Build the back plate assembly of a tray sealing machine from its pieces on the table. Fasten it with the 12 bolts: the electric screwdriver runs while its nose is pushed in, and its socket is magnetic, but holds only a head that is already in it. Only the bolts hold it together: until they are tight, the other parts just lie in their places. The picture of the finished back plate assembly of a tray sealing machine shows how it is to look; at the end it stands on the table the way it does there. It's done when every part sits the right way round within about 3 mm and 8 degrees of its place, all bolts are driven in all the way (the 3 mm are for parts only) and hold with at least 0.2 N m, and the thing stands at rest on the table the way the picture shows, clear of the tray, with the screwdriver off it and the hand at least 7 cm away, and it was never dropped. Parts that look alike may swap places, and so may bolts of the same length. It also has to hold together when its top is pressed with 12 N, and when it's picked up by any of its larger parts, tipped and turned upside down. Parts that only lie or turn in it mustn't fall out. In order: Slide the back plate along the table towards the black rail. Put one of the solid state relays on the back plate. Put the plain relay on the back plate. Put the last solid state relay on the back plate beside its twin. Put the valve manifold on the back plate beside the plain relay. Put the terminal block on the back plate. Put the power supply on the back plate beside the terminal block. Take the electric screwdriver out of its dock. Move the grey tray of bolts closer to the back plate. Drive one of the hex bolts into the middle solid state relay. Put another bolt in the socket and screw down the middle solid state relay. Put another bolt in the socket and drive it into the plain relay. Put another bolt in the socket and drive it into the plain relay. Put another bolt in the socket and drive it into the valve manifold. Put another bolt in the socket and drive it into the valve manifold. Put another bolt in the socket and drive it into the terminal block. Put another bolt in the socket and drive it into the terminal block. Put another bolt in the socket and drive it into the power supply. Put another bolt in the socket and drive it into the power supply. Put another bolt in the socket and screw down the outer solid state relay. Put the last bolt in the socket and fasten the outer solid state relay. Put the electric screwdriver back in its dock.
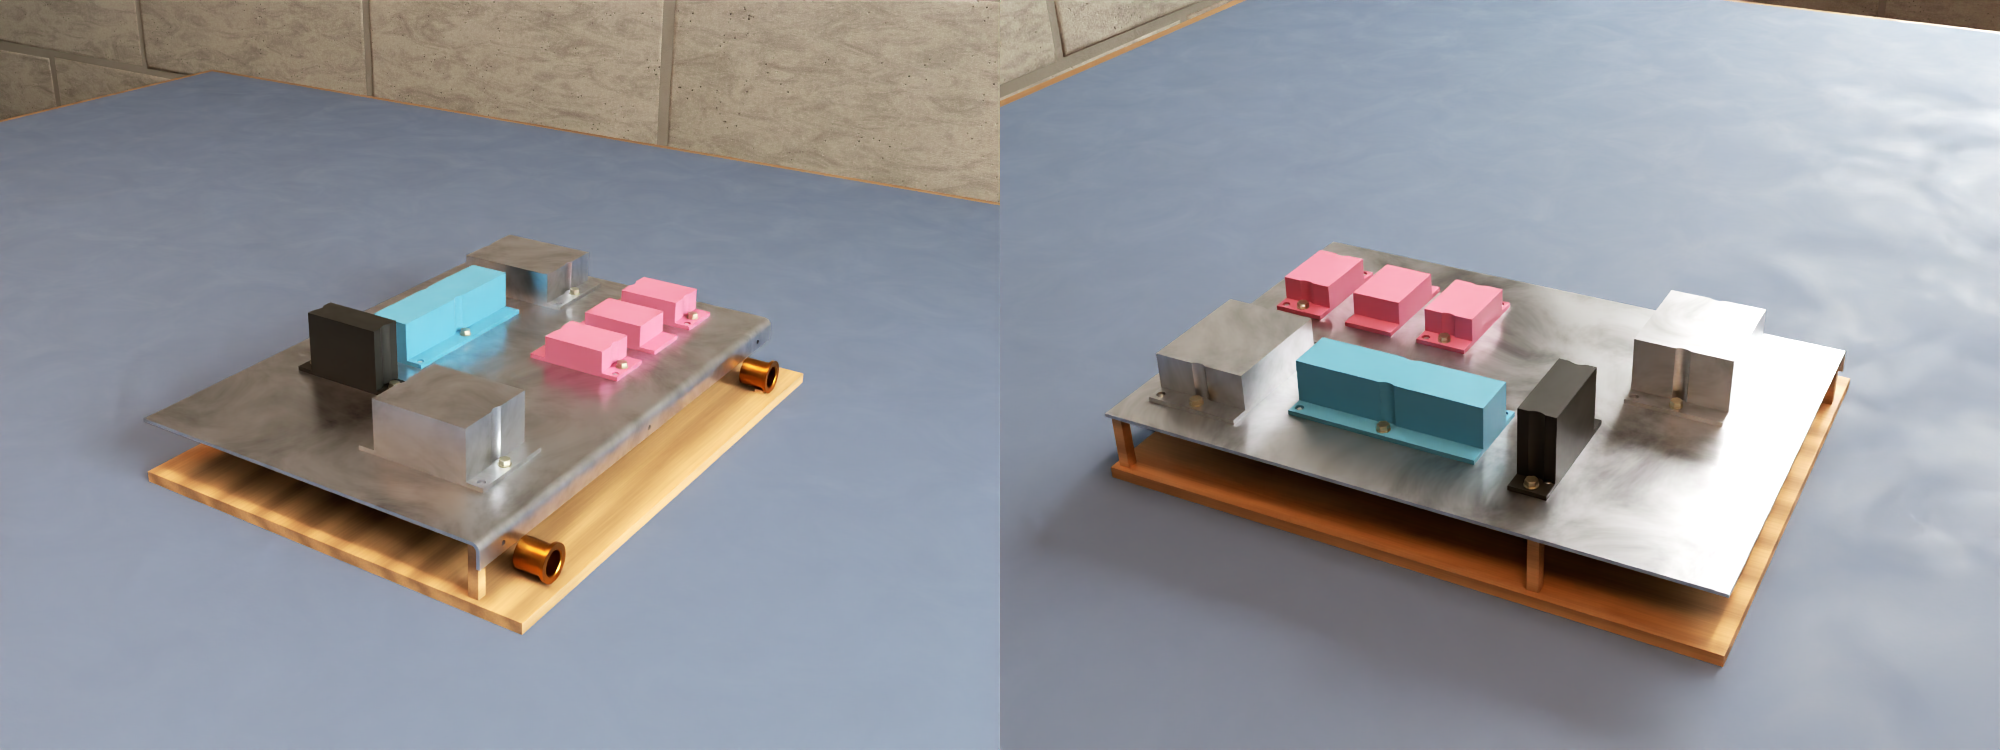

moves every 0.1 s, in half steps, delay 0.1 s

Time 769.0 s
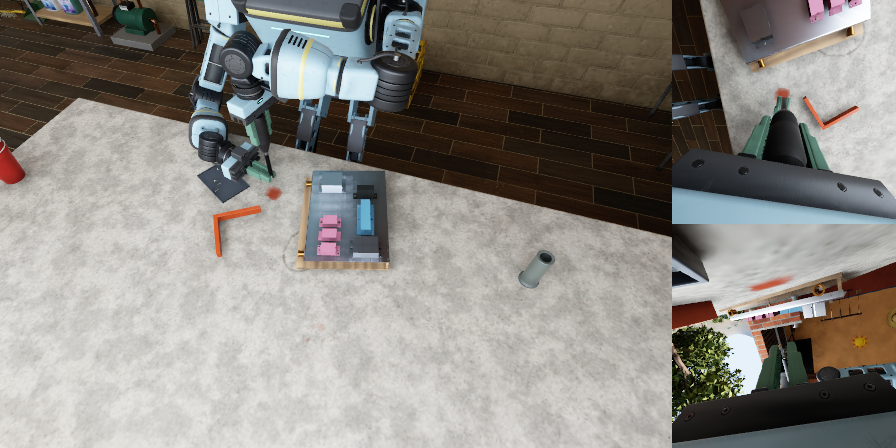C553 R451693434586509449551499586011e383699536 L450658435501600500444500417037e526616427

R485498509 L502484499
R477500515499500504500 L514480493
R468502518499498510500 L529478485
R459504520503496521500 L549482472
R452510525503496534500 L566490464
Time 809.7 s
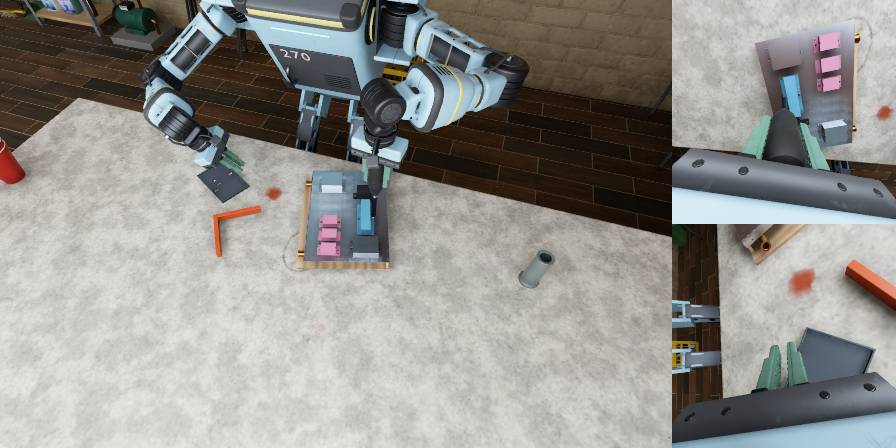C553 R424703454554584510481523405010e360669517 L520667404500600499411500546037e588626439

R479506515477420508500
R479506515480420505500
R478506513482422504500
R480506511487428503500
R483504510491440502500e499476481
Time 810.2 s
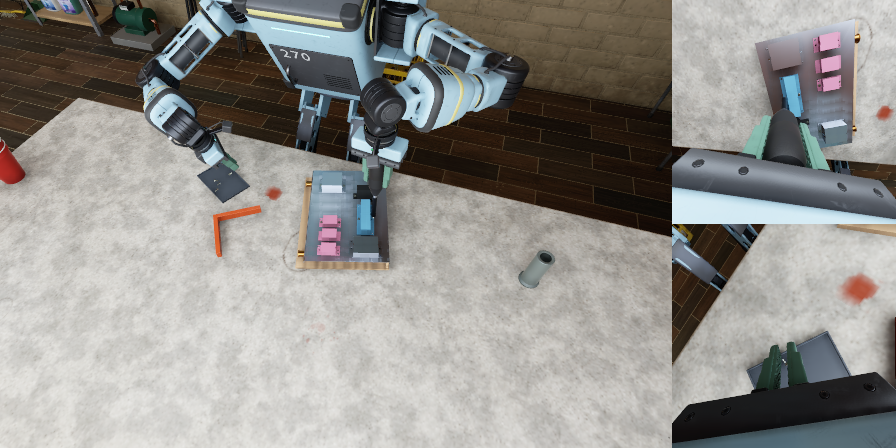C553 R418705458535590525552503415010e361665511 L520667404500600499411500546037e588626439

R488502507494458500500e491470487
R493500504496474499500 Le500492500
R497500503498488499500
hold
R500498500500500500500
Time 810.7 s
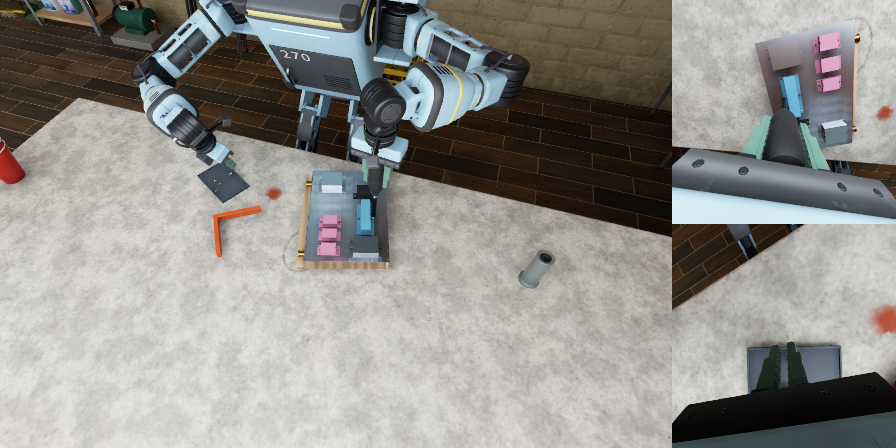C553 R415705460524592531579500438010e361661508 L519667404500600499411500546037e588625439

R500500500
hold
hold
hold
hold
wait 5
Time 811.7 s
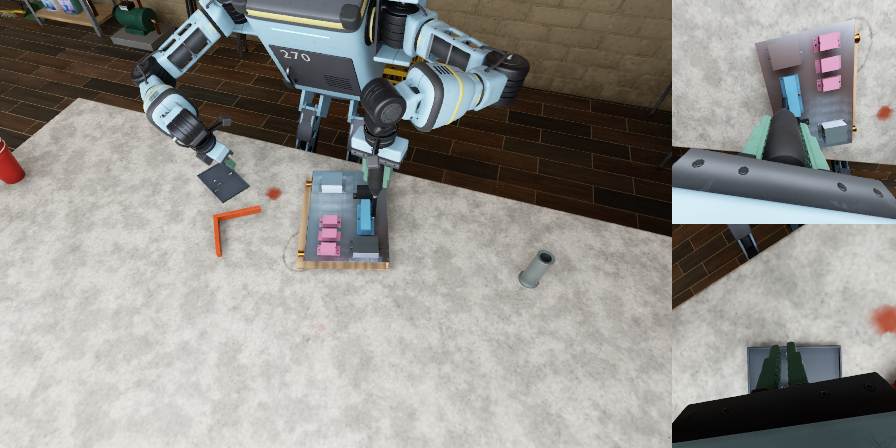C553 R415705460524592531579500438010e361661508 L519667404500600499411500546037e588625439

hold
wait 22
L498500501
L494504500
L494506500
L496506501
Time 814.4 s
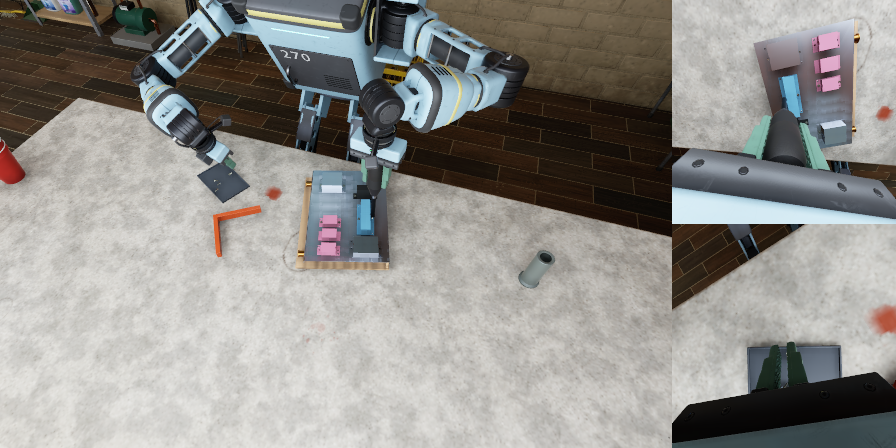C553 R415705460524592531579500438010e361661508 L519668404500600499411500546037e587625439

L498504499
hold
L501500498
L502502499
L503502503
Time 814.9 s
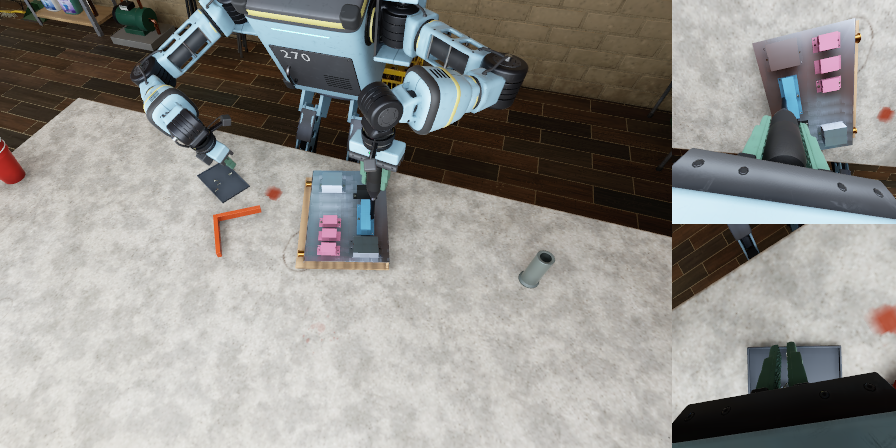C553 R415705460524592531579500438010e361661508 L518669404500600499411500546037e587626438

L501500504
L498500506
L495500503
L494500500
L495502497
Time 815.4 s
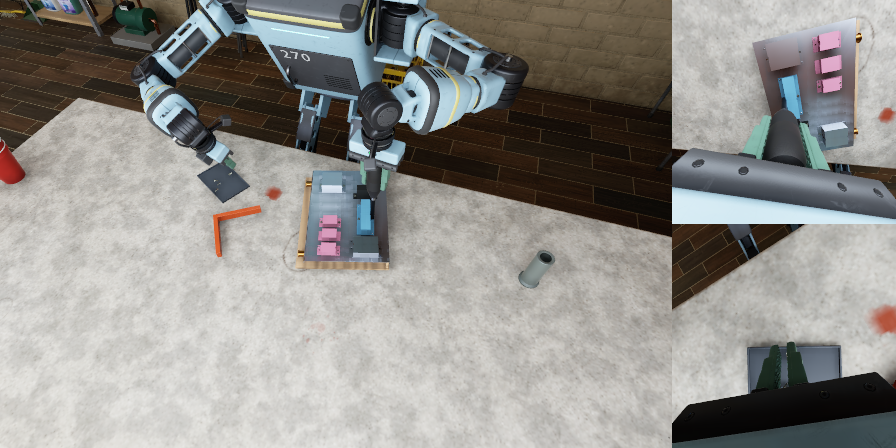C553 R415705460524592531579500438010e361661508 L518670405500600498411501546037e587626439

L499500496
L503500497
L506500500
L505500503
L502500507
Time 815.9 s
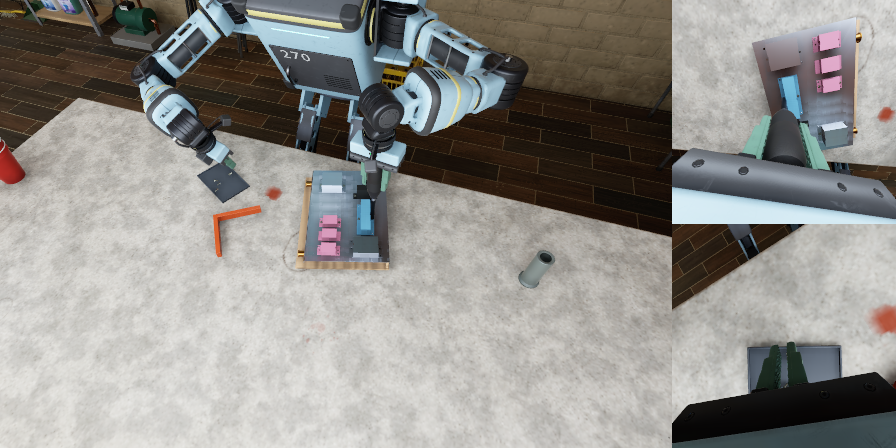C553 R415705460524592531579500438010e361661508 L519670404499600499411499546037e587626439

L497500505
L495500503
L496500499
hold
L500500500
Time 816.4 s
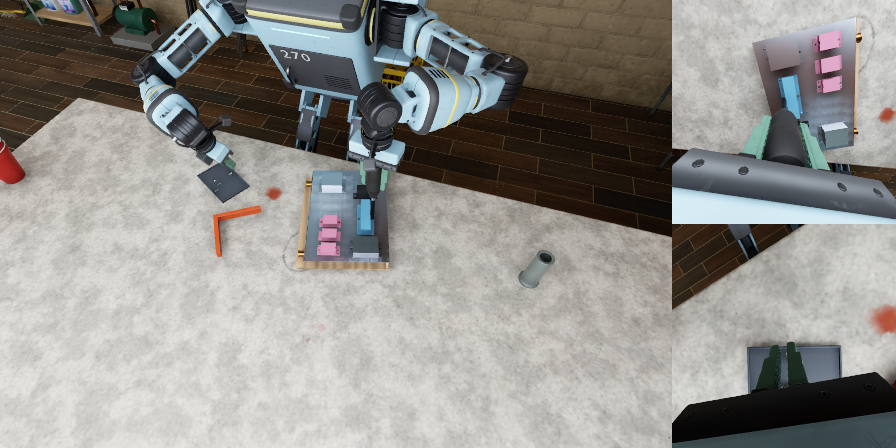C553 R415705460524592531579500438010e361661508 L518670404500600499411501546037e587626439

hold
L500500500
hold
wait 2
Le483580493
hold
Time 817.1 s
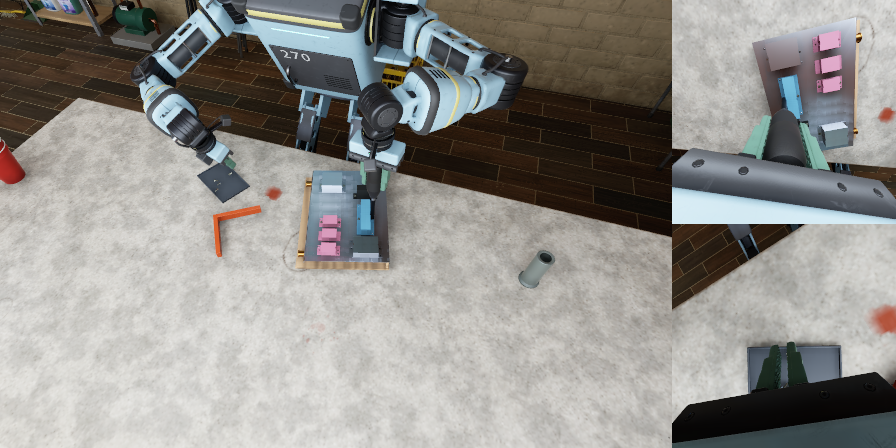C553 R415705460524592531579500438010e361661508 L518670404500600499411500546037e587626439

hold
hold
hold
hold
hold
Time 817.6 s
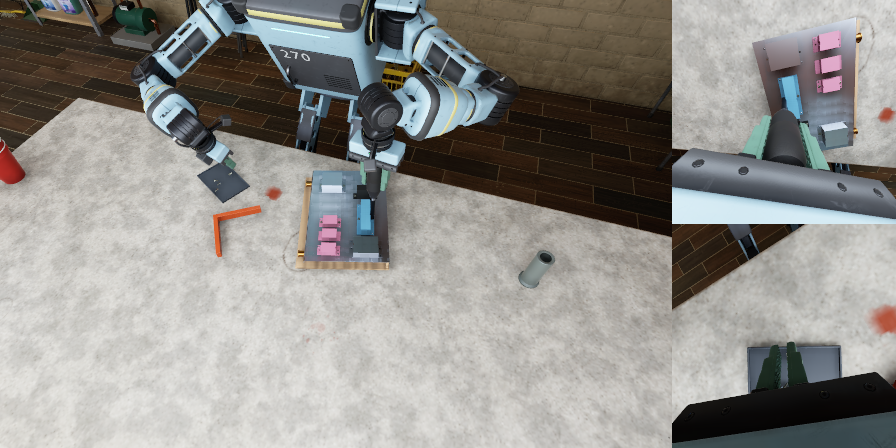C553 R415705460524592531579500438010e361661508 L518670404500600499411500546037e585636438

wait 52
R500502500 L500502500
R500504500 L500508500
R500510500 L500510500
R499516498500498500500 L500510500
R497518495 L500510500
R499518496 L500510500
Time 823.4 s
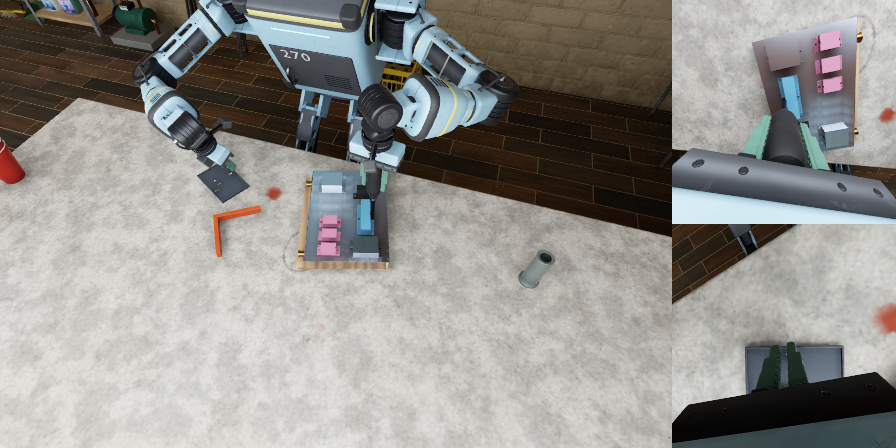C553 R415708460524592531579500439010e361662508 L518671404500600499411500546037e585636438

R501514498
R500512500 L500510500
R500510500
R500506500
R501504498
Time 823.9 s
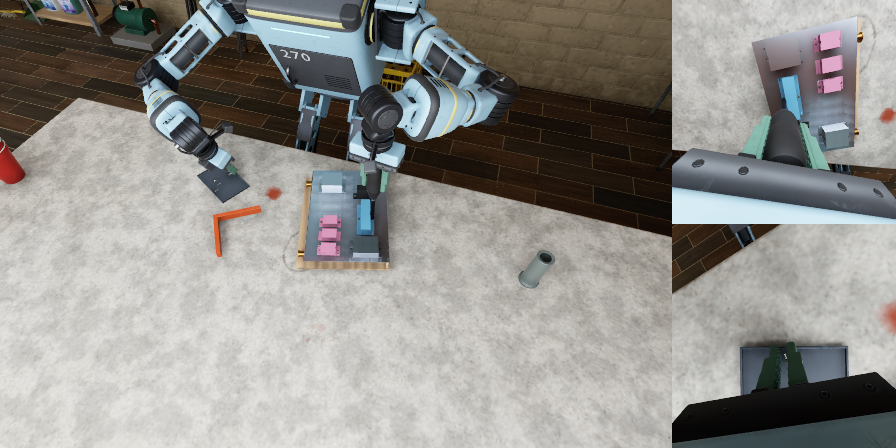C553 R415711460524592531579500439010e362663508 L519671404500600499411500546037e585637438

hold
R500502500500500500497
L498510499
R500502500
hold
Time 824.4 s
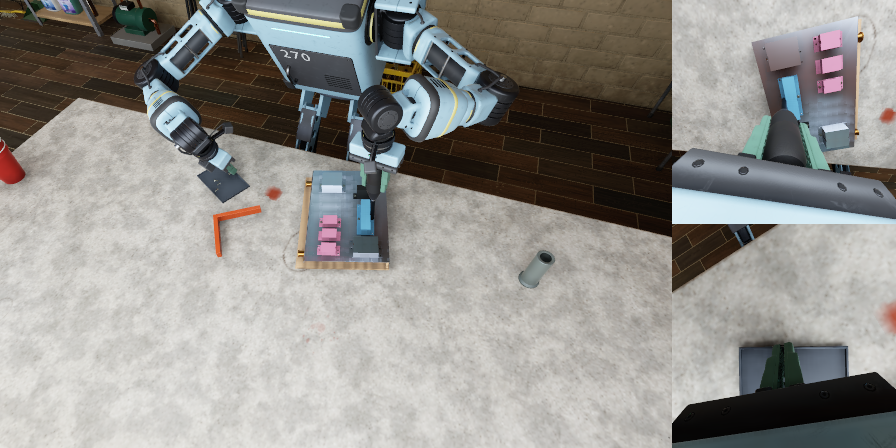C553 R415711460524592531579499439004e362664508 L518671404500600499411501546037e585637438

hold
hold
R499502498
R495500495
R493500494 L500508500
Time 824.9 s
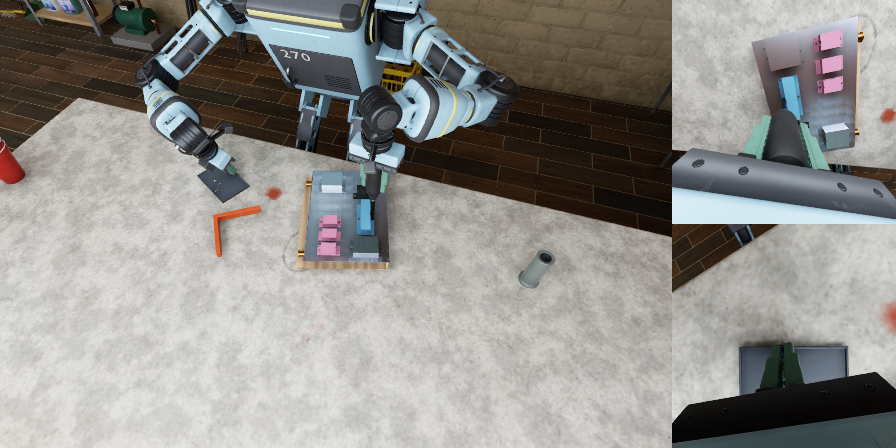C553 R415711459524592531579499439004e362664508 L518672404500600499411501546037e585637438

R494500492
R496500493495500505500 L500508500
R497502495482500514500
R497504497474500520500
R497504495469500523500e486488513
